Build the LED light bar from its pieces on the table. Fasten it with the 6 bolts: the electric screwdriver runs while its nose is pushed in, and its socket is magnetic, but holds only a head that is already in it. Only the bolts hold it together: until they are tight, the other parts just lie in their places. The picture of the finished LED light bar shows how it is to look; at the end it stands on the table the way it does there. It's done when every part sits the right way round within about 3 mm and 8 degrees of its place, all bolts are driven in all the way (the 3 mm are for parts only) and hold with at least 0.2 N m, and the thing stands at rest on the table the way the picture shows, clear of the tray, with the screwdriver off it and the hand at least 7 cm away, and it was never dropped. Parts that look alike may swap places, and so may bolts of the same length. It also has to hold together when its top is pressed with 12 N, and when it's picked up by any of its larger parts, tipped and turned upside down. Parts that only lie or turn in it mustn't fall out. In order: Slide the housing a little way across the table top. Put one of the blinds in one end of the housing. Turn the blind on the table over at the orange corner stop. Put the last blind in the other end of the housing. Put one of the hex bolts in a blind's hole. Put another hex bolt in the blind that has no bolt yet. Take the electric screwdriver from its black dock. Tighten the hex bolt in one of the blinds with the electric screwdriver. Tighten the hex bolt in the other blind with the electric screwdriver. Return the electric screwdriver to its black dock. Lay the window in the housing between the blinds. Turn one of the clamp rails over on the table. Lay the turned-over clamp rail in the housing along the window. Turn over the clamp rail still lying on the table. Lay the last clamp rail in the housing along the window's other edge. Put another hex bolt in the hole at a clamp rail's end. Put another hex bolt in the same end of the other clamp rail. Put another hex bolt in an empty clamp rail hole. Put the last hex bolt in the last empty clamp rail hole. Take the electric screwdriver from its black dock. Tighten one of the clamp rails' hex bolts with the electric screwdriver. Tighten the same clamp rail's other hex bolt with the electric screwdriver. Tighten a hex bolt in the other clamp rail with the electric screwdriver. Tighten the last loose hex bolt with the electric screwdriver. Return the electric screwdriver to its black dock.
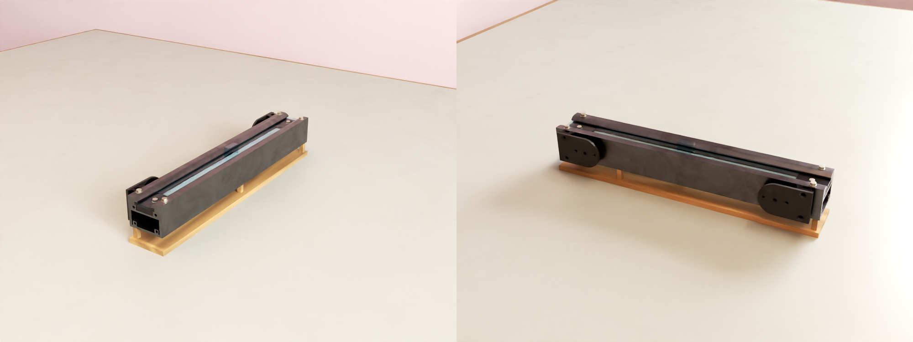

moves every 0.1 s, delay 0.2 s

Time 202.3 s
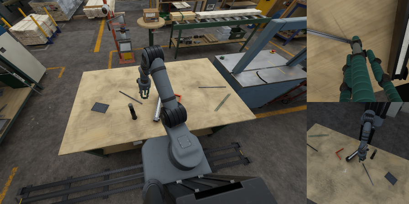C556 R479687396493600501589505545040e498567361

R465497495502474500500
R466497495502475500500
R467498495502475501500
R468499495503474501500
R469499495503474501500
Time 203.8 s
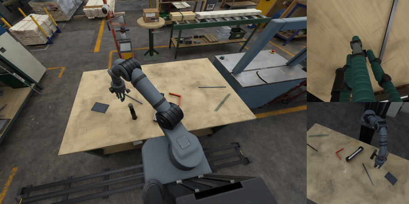C556 R428682387489599503471494596040e471577350

hold
hold
hold
B500498500
B500490500
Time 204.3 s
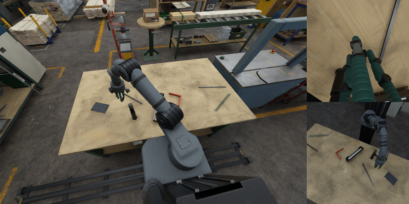C556 R427682387488599503468494595040e471577350

B500477500
R502499501500500500500 B500465500
B500454500
B500446500
B500440500
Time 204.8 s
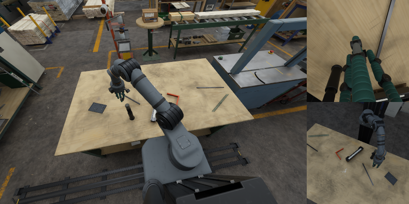C556 R427682387489599503468494595040e472577350

B500437500
B500436500
B500438500
B500444500
B500451500
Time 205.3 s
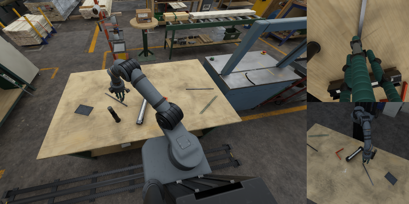C556 R427682387488599503468494595040e471577350

B500460500
B500470500
B500482500
hold
R498501499
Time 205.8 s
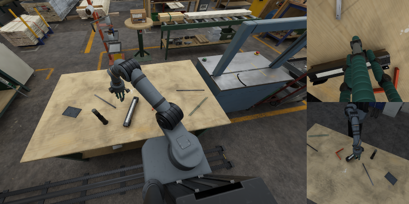C556 R426682387488599503468494595040e470577350

hold
hold
hold
hold
hold
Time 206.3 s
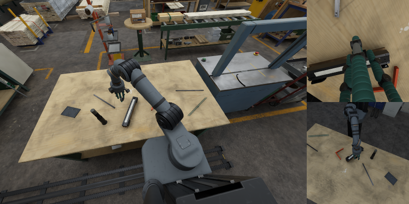C556 R427682387488599503468494595040e471577350

hold
hold
hold
hold
hold
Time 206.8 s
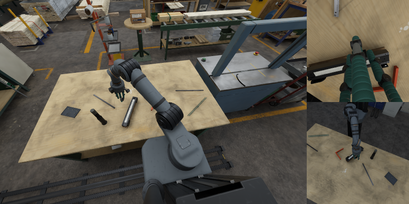C556 R427682387488599503468494595040e471577350

hold
R501500498
R502501490
R504502480
R506502467
R507502458
R508503453
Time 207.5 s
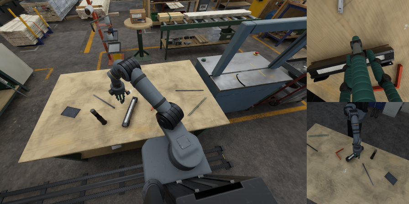C556 R428683381488599503468493595040e471574348

R509504451
R509504450
R509504450
R508504449
R507507452
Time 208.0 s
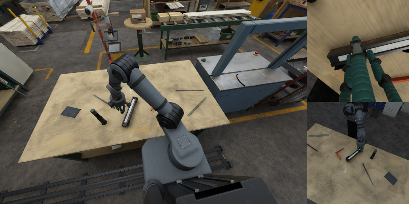C556 R433685355488599504469493595040e471564336

R506515463
R505522475
R503521489
R501516497
R500508500
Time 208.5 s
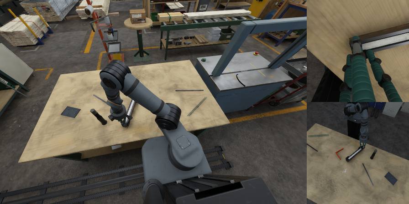C556 R436692335489599504469493595040e465563325

hold
hold
hold
hold
hold
hold
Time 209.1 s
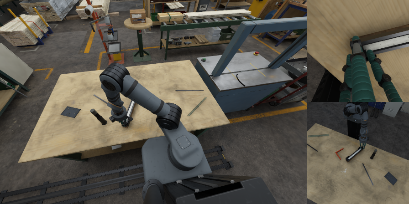C556 R436695335489599503468493595040e463566325

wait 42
R499502499
R497505499500499501500
R497505499
R499503500
R499502500
R499502500
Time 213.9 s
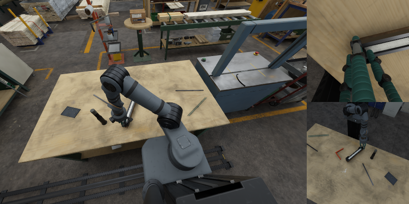C556 R435697334488599503468493594040e463568325

R500502500
R501501500
R501501500
R501502500499500498500
R500502500499500495500
